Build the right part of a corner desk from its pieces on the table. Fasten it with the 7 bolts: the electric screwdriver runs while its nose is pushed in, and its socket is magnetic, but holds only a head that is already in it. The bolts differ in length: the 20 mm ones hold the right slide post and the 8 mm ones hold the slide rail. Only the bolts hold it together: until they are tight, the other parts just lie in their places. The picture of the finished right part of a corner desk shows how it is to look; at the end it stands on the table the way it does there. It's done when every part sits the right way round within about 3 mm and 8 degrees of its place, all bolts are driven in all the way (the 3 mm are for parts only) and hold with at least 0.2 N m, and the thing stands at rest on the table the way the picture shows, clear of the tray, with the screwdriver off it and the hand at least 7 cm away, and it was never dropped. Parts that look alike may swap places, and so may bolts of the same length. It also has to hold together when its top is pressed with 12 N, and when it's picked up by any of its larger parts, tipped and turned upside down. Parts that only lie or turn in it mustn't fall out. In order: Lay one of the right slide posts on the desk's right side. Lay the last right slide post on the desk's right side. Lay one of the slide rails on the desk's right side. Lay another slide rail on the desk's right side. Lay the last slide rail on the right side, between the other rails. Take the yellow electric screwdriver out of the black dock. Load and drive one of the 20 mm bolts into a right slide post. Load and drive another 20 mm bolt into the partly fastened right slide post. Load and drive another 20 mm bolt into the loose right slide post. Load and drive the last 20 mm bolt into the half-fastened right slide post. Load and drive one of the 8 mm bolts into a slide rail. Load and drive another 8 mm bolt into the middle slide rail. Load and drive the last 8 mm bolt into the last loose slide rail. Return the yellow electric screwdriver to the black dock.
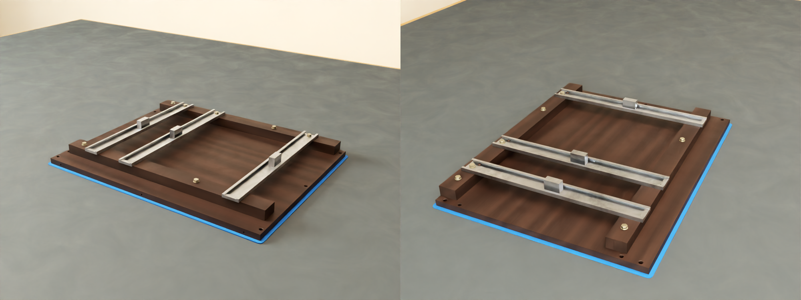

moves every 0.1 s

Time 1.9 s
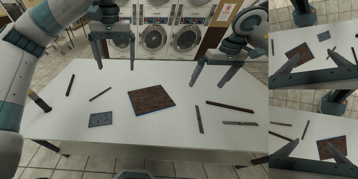C544 R585579341500600500400500505128e644548293 L477556344500600500400500505128e402527334

R499499499 L499499499
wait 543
L498500499
R503501499500503500500 L495505499500497500500e493498497
R508504500500506500492e505496493 L491512500500494500500e484494493
R520510502500514500500e512492483 L483522501500488500500e472490486
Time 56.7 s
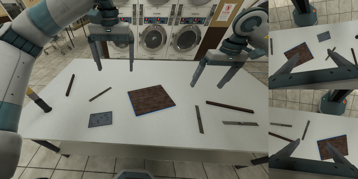C544 R587580341500600499400500509120e645548292 L476559344499600500400499501128e400526333

R531517505500521500491e517488474 L476532502500482500500e464489481
R545525508500529500500e520488466 L469542504500476500500e457491477
R553530510501534500491 L464549506501473499500
R558533511501537499500 L461556506501470499500e457517481
